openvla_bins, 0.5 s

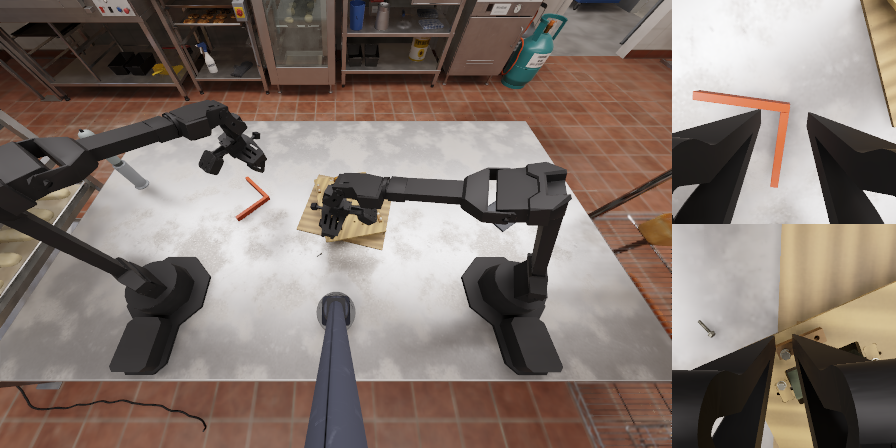R -28 8 680, -21 46 86, 16 -85 49, 11. L -239 -171 683, 11 38 92, 77 55 -32, 30. Head 0 60. Camera 1412, 0 -50 -87

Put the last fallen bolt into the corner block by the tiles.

131 117 114 128 128 129 43 132 131 128 129 135 147 115 128 128
